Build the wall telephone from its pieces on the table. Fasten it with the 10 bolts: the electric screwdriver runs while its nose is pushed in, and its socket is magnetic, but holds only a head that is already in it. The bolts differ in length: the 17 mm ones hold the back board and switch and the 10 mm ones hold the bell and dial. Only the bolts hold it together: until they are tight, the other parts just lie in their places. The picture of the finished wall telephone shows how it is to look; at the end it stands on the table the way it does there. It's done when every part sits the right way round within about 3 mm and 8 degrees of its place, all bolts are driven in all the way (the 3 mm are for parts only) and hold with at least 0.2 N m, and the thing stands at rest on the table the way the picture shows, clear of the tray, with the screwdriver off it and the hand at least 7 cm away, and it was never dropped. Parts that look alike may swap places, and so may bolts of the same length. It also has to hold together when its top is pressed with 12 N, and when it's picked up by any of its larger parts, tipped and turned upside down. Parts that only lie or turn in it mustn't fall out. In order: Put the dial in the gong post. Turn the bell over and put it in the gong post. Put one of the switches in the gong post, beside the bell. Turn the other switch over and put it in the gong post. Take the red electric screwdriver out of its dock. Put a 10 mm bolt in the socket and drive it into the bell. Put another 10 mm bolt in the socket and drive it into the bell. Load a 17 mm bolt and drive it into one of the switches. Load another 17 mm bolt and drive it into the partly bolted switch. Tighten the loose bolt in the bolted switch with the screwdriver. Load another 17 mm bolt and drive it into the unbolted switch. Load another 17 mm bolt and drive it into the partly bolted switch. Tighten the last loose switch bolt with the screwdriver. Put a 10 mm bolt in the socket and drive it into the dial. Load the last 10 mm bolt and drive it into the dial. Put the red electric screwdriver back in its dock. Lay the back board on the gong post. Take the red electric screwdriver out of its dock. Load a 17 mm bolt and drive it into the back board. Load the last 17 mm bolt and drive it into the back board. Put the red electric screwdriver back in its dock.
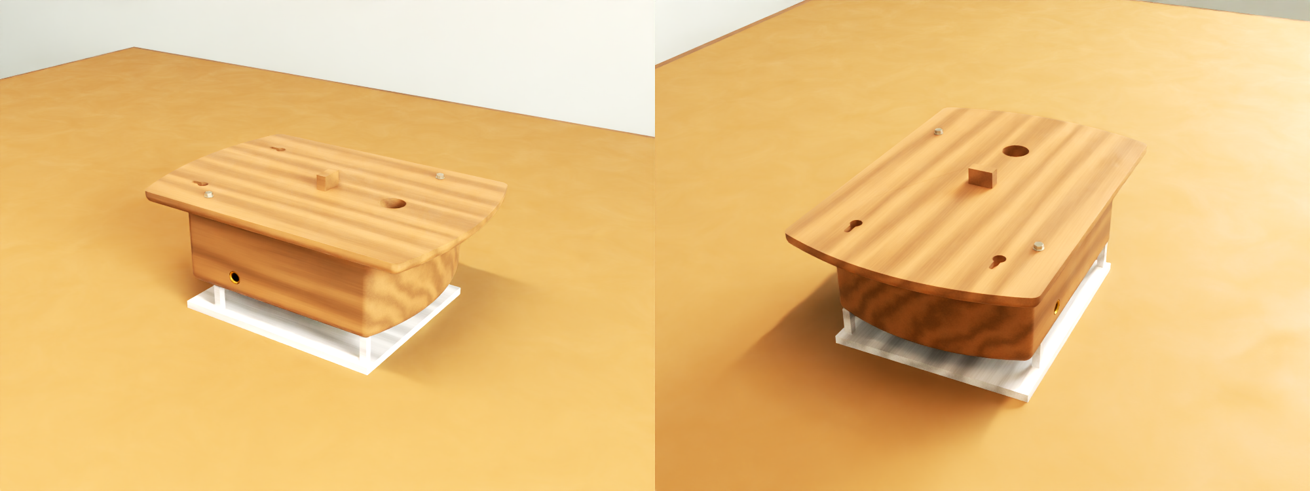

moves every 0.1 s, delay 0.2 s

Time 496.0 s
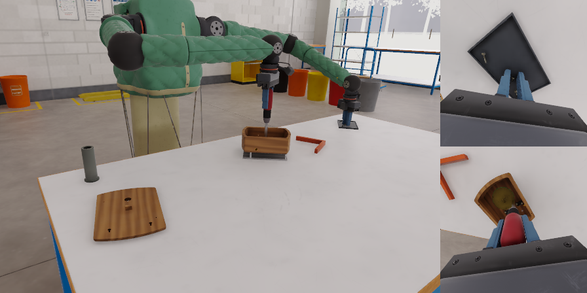C522 R542578547499600501454501411035e427523496 L667627659502600501546501411015e600527757

L489488496500501500500
L488488496500502500500
L489491497
L493494499500501500500
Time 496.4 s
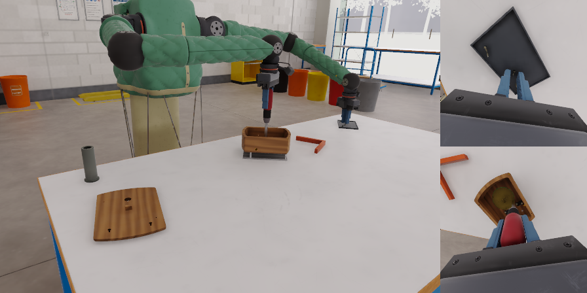C522 R542578547499600501454501411035e427523496 L664624657502600501545501411015e599524758

L497496500
hold
hold
hold
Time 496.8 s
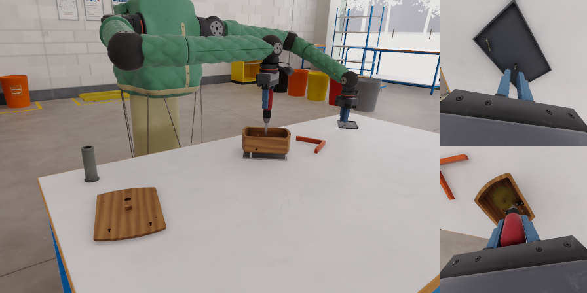C522 R542578547499600501454501411035e427523496 L662622656501600501543501410015e599523758

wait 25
L499498501500500500497
L499499501500499500507
R499497500 L499501501
R499496500 L499503500500497499500
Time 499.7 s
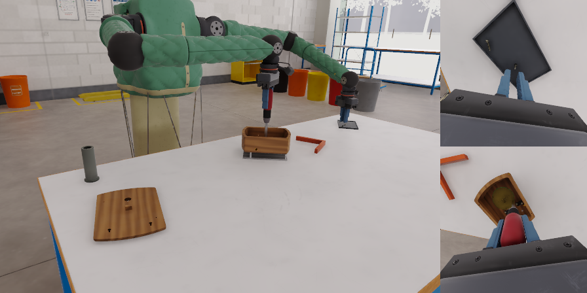C522 R542578547499600501454501411035e427523496 L662622656501600501544501410015e599523758

L500504500500496499500
L500504500500497500500
R498499501 L499504501500497500500
L499503501
